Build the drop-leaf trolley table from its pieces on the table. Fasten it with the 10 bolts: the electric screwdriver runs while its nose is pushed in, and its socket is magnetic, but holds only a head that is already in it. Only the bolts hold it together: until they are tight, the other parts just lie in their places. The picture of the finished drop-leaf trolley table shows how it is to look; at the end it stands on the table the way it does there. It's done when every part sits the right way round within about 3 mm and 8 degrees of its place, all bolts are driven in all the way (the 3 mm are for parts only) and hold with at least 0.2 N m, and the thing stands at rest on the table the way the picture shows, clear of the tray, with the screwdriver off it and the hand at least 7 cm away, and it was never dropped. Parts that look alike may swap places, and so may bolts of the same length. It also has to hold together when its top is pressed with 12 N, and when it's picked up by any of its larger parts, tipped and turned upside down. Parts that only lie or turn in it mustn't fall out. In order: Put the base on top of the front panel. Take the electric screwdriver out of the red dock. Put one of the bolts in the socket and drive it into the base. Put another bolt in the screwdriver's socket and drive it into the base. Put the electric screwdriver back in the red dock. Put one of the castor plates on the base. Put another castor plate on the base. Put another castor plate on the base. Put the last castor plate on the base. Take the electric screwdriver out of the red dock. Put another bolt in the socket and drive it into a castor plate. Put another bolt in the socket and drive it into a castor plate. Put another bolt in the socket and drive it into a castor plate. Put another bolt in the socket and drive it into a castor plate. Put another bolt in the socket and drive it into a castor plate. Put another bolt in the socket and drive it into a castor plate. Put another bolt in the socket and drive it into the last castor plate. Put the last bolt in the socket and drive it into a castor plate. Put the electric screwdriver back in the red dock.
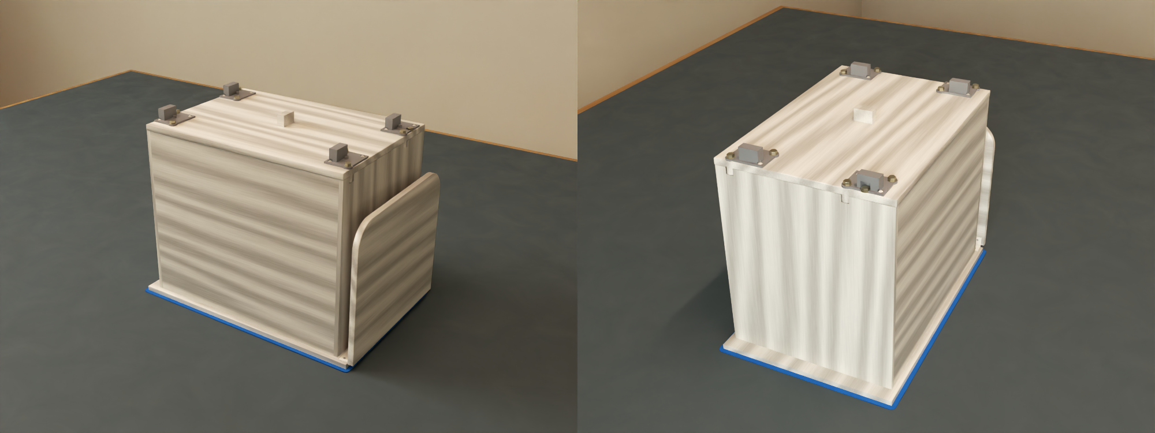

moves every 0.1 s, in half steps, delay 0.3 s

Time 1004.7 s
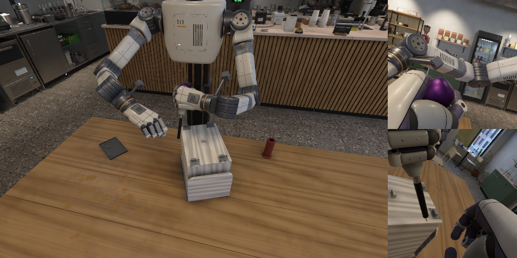C538 R472610375528595485579468448004t518533606i518561608m506543574r490540566l479539560e403587465 L487588414453536581585543530000t536435601i519465572m505466571r491468564l478469561e566609447

R500500500 L518460410531478502500t497495498
L519462412531478502500
L517468419532478499500
L515472428530478500500t497494497l500491488
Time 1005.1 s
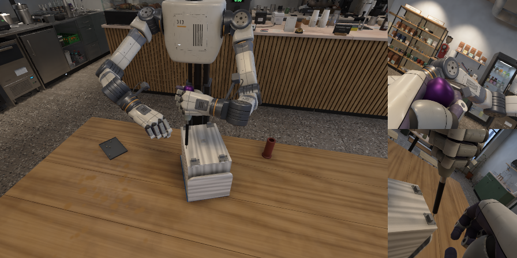C538 R474610374529594481579465449004t518533606i518561608m506543574r490540566l479539560e404588465 L490579396441518579579534551000t536435601i519465572m506466571r491468564l478469561e566604441

L513478444529478501500m501489486r499490491
L510486463526480500500
L507494480522484500500
L503504492517488499500
